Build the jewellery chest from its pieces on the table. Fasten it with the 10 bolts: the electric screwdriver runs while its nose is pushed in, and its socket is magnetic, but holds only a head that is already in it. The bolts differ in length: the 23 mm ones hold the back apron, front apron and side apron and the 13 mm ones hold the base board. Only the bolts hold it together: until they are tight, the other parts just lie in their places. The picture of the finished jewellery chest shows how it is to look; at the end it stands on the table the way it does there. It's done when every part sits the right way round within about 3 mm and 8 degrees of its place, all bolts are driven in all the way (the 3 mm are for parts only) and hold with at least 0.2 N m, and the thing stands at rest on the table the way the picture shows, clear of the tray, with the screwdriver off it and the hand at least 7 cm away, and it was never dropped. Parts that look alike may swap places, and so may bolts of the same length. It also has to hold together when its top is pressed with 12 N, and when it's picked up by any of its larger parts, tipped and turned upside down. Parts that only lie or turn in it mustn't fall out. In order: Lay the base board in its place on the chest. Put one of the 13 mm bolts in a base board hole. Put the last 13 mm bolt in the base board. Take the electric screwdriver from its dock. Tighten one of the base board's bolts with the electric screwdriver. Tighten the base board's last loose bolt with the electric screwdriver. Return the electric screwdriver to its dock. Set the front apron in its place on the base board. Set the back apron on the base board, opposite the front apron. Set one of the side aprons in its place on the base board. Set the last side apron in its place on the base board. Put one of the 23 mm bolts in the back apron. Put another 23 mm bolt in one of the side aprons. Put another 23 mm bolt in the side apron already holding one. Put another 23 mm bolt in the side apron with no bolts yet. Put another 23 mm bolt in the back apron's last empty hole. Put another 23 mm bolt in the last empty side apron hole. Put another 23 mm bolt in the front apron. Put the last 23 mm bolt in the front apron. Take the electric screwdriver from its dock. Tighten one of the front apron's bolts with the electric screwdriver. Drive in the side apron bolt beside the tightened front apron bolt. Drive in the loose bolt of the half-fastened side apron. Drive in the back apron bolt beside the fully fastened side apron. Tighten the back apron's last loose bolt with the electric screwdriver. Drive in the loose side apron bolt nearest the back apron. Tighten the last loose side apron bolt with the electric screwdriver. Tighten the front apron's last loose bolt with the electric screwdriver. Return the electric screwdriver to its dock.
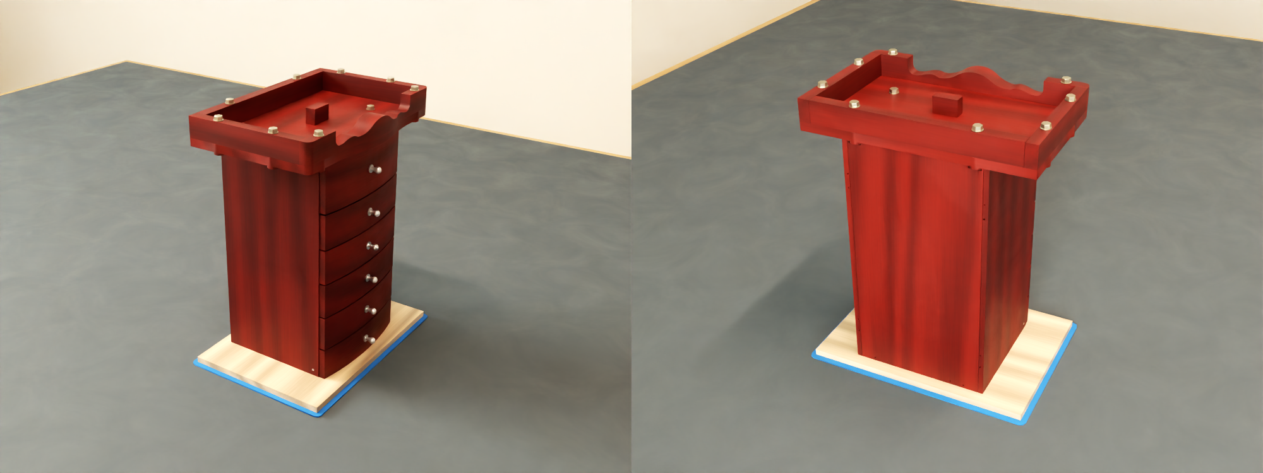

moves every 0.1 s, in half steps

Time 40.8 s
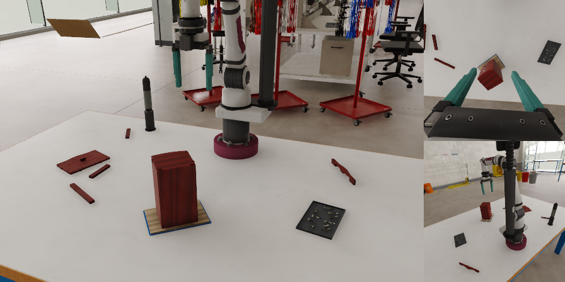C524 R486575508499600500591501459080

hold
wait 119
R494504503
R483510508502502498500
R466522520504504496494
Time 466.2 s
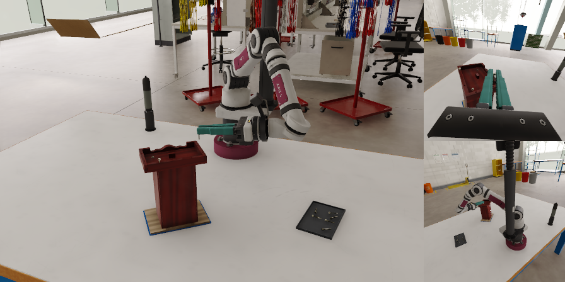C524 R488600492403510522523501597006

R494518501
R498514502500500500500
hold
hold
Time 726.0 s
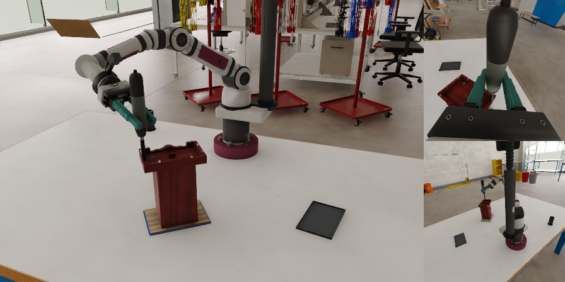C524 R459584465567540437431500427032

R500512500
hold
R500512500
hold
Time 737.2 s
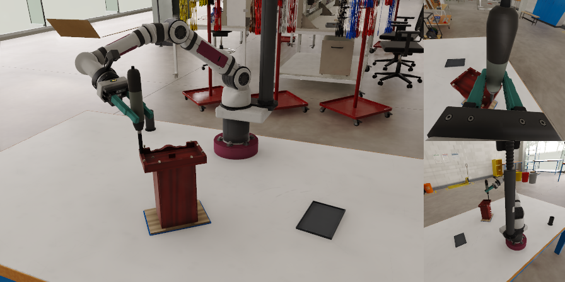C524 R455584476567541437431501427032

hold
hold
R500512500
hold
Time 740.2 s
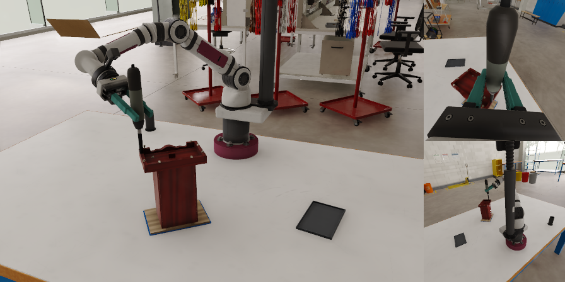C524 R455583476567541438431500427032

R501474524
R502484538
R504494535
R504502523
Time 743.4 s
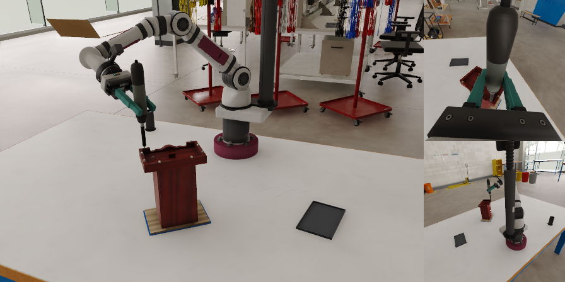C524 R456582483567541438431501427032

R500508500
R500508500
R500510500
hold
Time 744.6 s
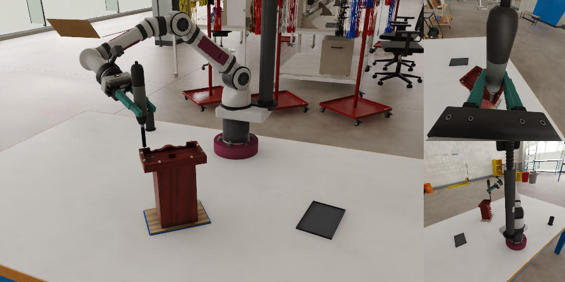C524 R456583484567541437431501427032

hold
hold
hold
hold
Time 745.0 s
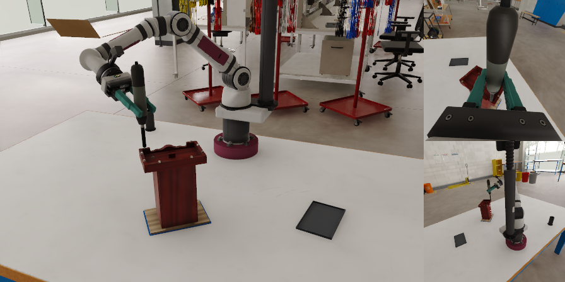C524 R456583484567541437431501427032

hold
hold
R500512500
hold
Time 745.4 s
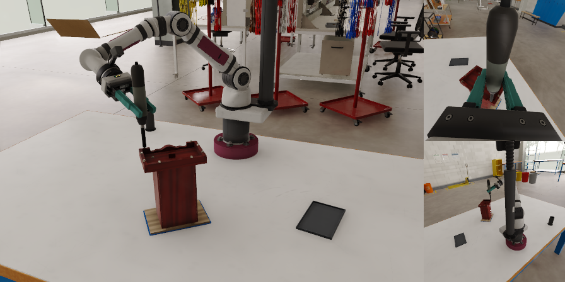C524 R456583484567541437431501427032

hold
hold
hold
hold
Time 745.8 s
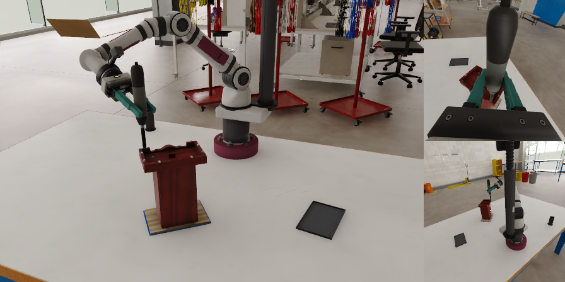C524 R456584484567541437431501427032

hold
hold
hold
R502512498
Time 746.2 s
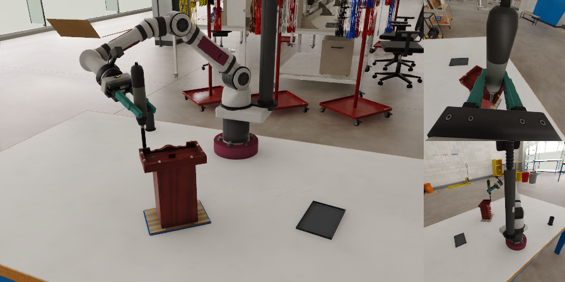C524 R456584484567541437431501427032

hold
hold
R500510500
hold
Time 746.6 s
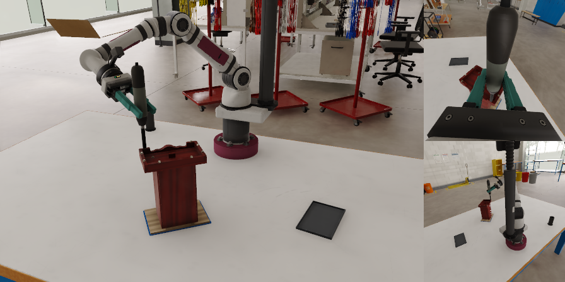C524 R456584483567541438431501427032

hold
hold
R502510500
hold
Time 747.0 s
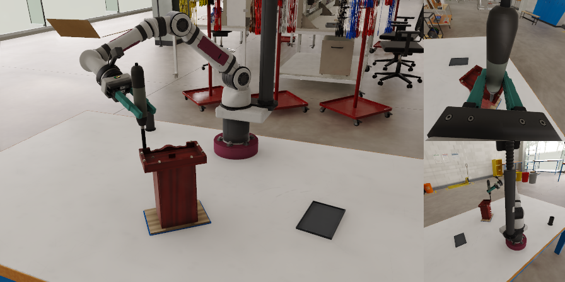C524 R456584484567541437431501427032

R500510500
hold
R500510500
hold
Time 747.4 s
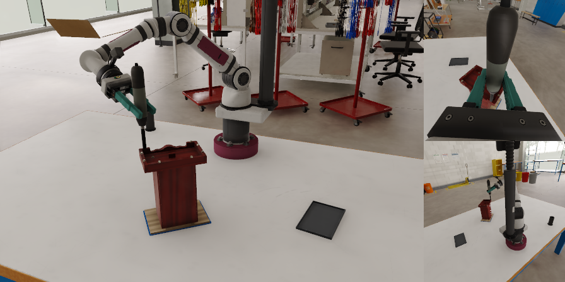C524 R456584484567541437431501427032

hold
hold
R502510498
hold
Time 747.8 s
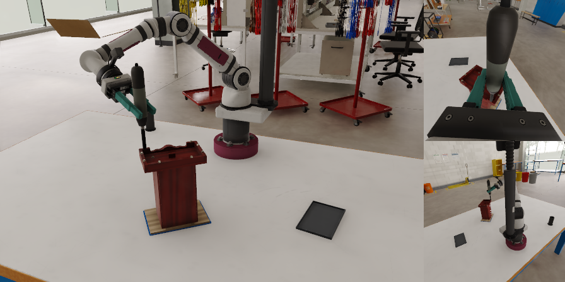C524 R456584484567541437431501427032

hold
R500510500500502498500
hold
hold
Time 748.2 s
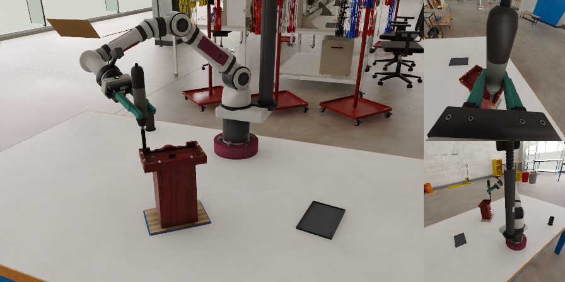C524 R456584484567540437431501427032

hold
hold
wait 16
R502506500
R502500500
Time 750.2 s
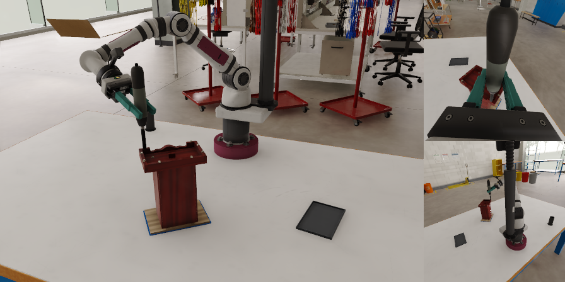C524 R456584484567541437431500427032

R502492500
R502486502502498500500
R501482508502496500500
R499482530503490506500
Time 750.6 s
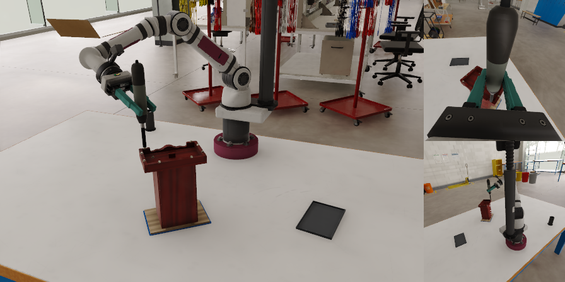C524 R456582484567541439432501426032

R498494556504482515500
R497510584506474521500
R494524604507468523500
R493530614509462523500
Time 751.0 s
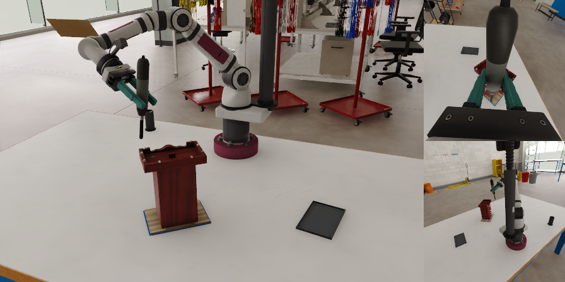C524 R456583497569550448442495419032

R493530616511460525500
R493530618511458525500
R493530618511456523500
R491528620514454522500
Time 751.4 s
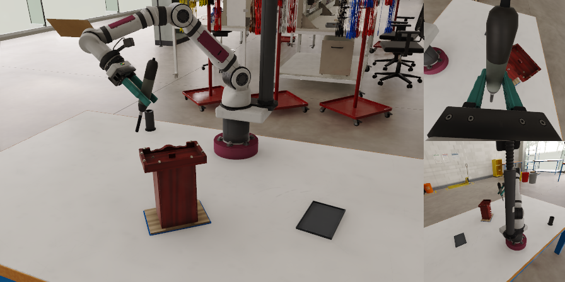C524 R454590523569567473470492405032

R489526619514452520500
R487524619514450518500
R487524619517448514500
R487522619517446510500
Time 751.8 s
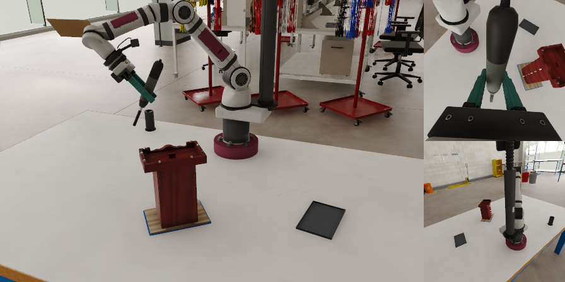C524 R451595547564577502504499400032

R484520621517446508500
R482518621517444506500
R480516621520442502500
R479514620522442498500
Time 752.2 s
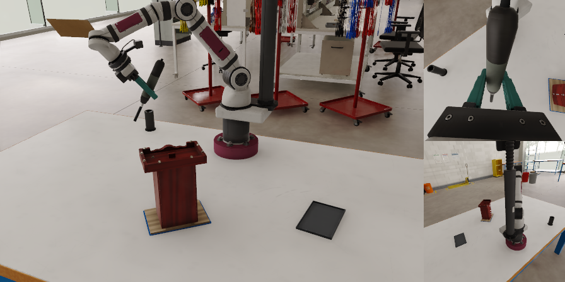C524 R448599571554577533540511409032

R477512620523442494500
R475510618521444492500
R475508618521442490500
R473506616521442490500
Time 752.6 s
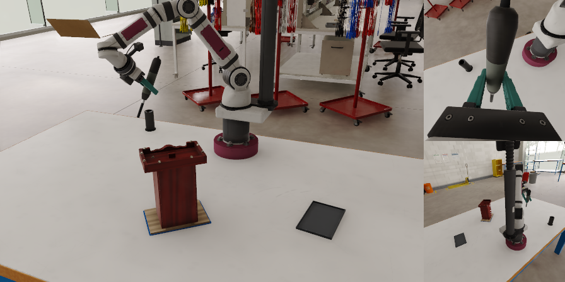C524 R444602595539568562572519434032

R471506615523444489500
R469506613522444486500
R469506613522444486500
R469504611520444486500
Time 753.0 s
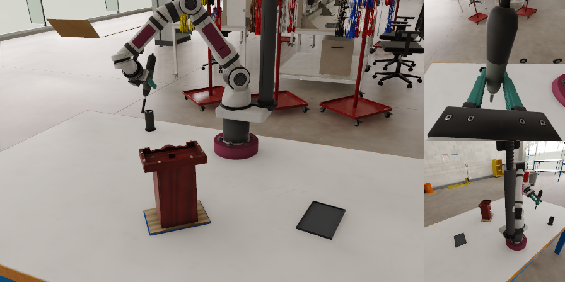C524 R438604619516555582593519469031

R468504609520444484500
R466504607518444484500
R466504605518444484500
R472510591514452485500
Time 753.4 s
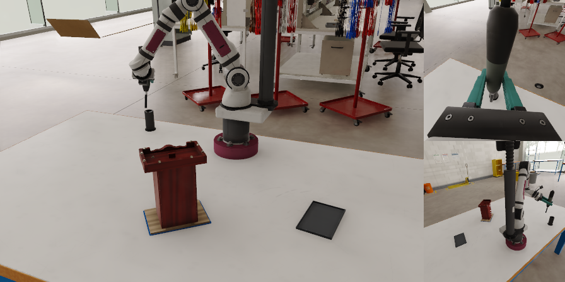C524 R431605642488544589599509508031

R480518572510460487500
R487522545507474491500
R494522519503486494500
R497516506500494498500
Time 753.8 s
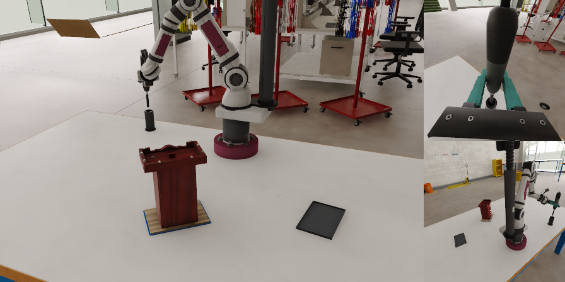C524 R428609653474540588596501528031

hold
hold
hold
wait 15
R500504500
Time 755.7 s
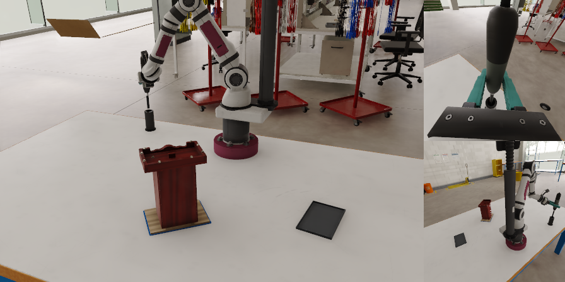C524 R428610653473541587596501529031

R500512500
R500528498
R500546498
R500558498
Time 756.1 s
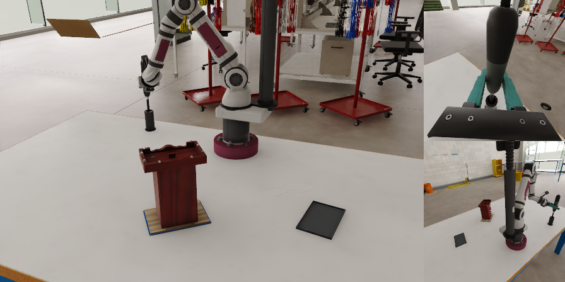C524 R428614653473540587596501529031

R502564498500500500500
R502560498
R500552498
R500540500
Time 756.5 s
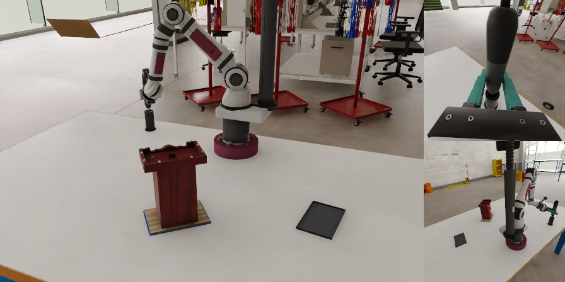C524 R428628653473540588596501529031

R502530500
R500520500
R500512500
R500506500
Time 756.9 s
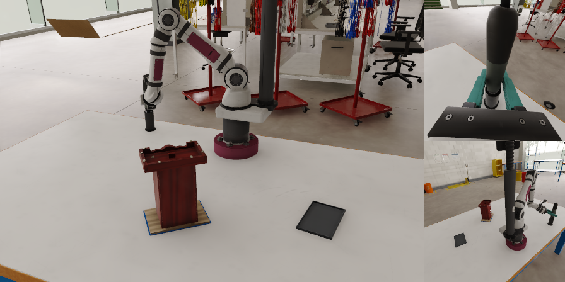C524 R428633653473540588596501529031

hold
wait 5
R500500498500500500520
R498502498
hold
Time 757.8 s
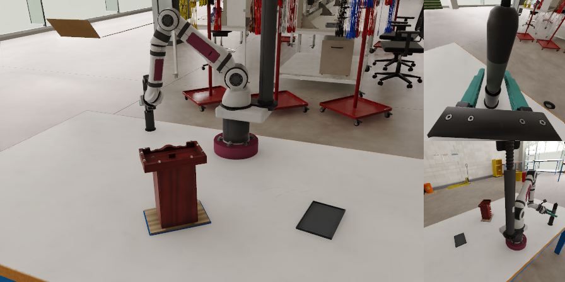C524 R428633653473540588596501529044

R500500500
hold
R502500496
R503500490
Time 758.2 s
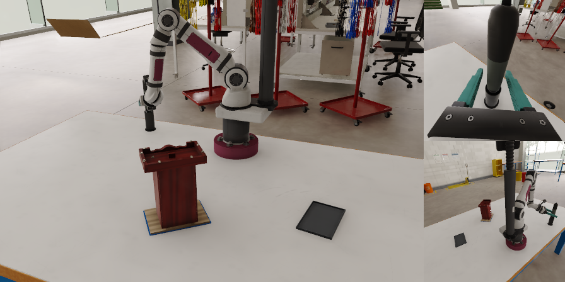C524 R428634652473540588596501529051

R507500477
R511500459
R514502449
R516502447
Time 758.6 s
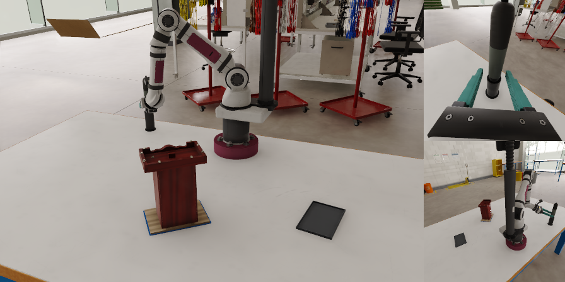C524 R430634644473540588596501529051

R515502455
R510500469
R506500483
hold
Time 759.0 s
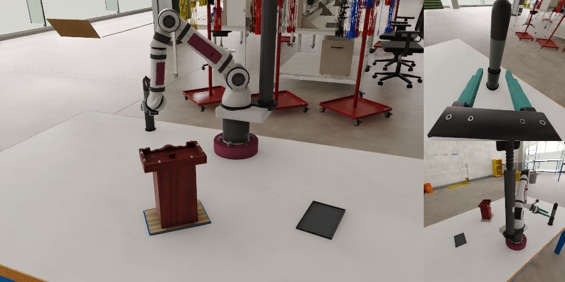C524 R432634638473540588596501529051

hold
hold
hold
hold
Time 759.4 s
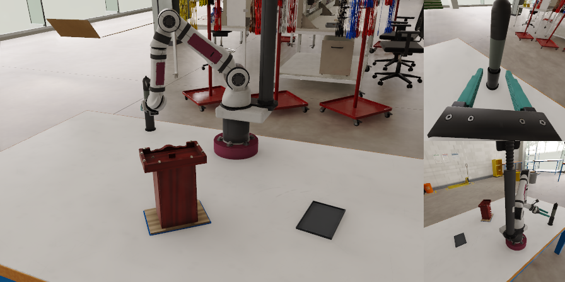C524 R432634638473540588596501529051

hold
hold
hold
hold
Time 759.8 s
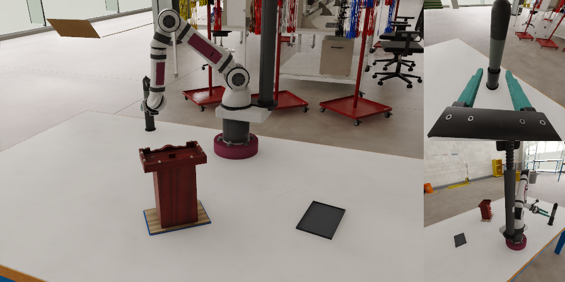C524 R432634638473540588596501529051

done
